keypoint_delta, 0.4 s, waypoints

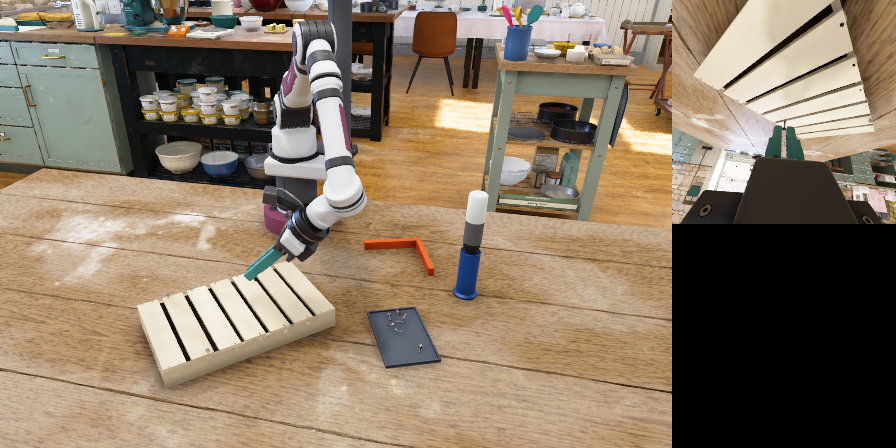R -151 515 783, -68 71 18, -20 5 -98, 6. Camera 1376, 0 47 88, 100 0 0

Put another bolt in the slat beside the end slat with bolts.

R427541510456435509456434522
